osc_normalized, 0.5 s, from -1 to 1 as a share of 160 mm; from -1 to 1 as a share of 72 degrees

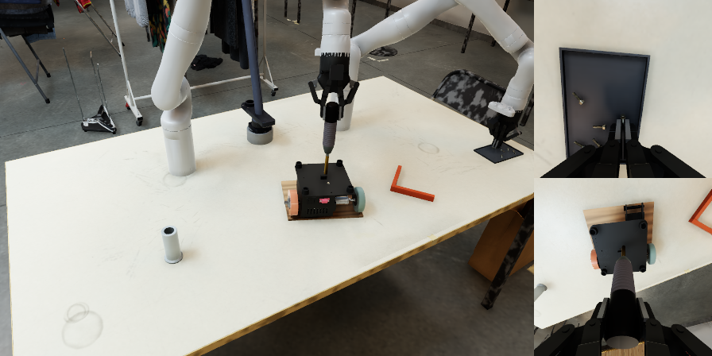R 419 -5 303, 29 -16 -94, 50 87 1, 33. L 472 744 28, 0 0 -100, -100 -2 0, 2. Camera 1190 -627 787, -71 39 -59, 48 88 1

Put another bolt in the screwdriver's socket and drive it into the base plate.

[-0.001, 0.003, -0.014, 0.000, 0.000, 0.000, 0.45, 0.000, 0.000, 0.000, 0.000, 0.000, 0.000, 1.00]
